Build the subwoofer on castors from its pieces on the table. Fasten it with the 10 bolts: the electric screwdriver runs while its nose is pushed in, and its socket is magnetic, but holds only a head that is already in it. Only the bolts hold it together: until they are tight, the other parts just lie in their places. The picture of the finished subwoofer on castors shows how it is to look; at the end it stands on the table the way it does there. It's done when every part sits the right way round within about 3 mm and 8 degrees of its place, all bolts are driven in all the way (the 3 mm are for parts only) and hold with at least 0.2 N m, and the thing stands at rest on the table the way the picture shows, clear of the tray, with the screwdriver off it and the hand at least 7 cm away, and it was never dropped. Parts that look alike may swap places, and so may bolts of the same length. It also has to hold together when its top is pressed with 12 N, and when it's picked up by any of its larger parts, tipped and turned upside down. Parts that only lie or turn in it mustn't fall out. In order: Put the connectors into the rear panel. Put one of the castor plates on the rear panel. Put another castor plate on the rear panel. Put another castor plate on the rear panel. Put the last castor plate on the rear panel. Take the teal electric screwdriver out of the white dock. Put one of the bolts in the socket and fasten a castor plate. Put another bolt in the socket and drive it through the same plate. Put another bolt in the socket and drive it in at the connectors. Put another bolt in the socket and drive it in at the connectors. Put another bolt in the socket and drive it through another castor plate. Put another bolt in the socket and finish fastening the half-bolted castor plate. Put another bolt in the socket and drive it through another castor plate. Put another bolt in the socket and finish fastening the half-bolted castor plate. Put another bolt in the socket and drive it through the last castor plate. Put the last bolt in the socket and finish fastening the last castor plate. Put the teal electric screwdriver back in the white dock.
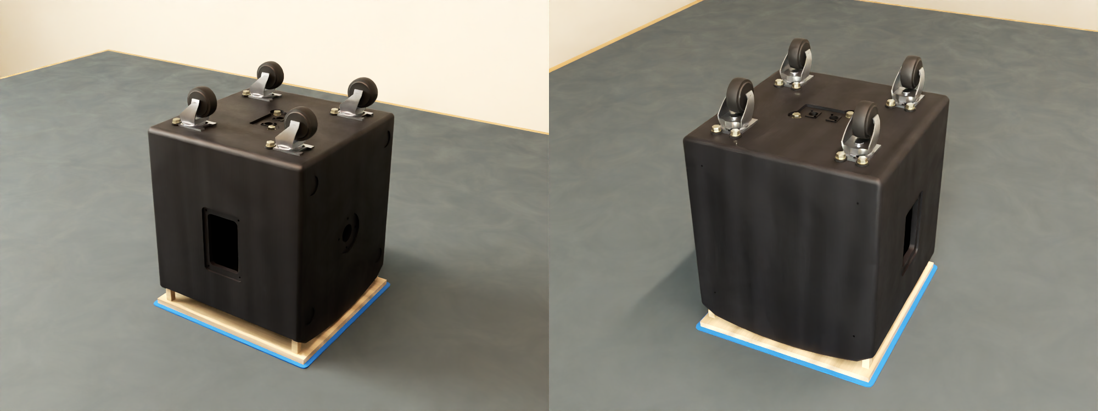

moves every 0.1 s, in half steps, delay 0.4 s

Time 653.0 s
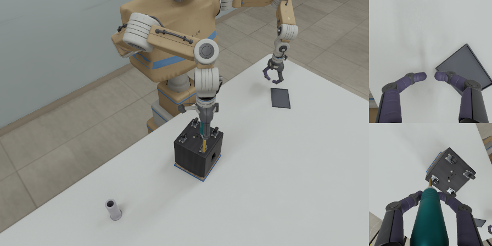C549 R512682399502600501498499600025t500478646i500520646e463605433 L615750543501600501567500426014t500516630i500485631e614650588

hold
hold
hold
hold
hold
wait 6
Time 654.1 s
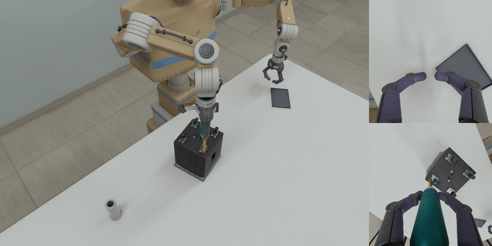C549 R512682399502600501498499600025t500478646i500520646e463605433 L615750543501600501567500426014t500516630i500485631e614650588

hold
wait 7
R497498502
R495504503497500500500
R496508505
R497504507
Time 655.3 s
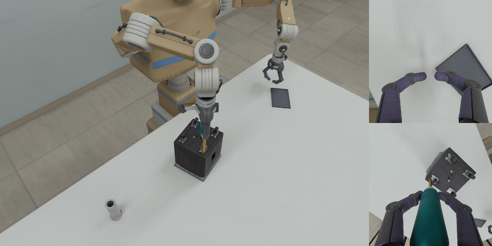C549 R512682399502600501498499600025t500478646i500520646e463605433 L615750543501600501567500426014t500516630i500485631e614650588

R496500505
R493498500 L498498501
hold
R497496500
R500496503
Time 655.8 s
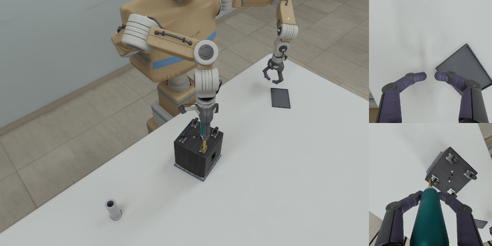C549 R513683400502600499498501600025t500478646i500520646e462605432 L615750543501600501567500426014t500516630i500485631e614650588

R496496505
R492496503
R494496499
R499496498
R500496503
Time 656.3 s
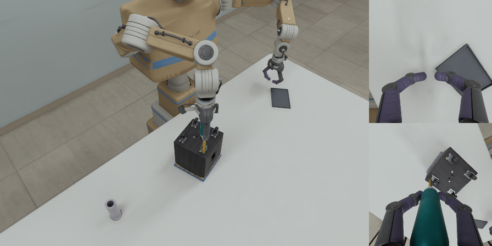C549 R512683400502600500498500600025t500478646i500520646e462605432 L615750543501600501567500426014t500516630i500485631e614650588

R497498507
R495498503
R496500501
hold
R496500501
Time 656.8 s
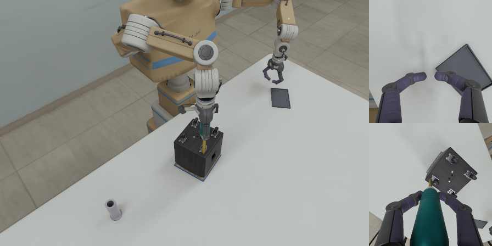C549 R512683400502600500498501600025t500478646i500520646e462605432 L615750543501600501567500426014t500516630i500485631e614650588

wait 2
R496498501
R496496501
R496494501
hold
R495496503
R496496501
R499496498
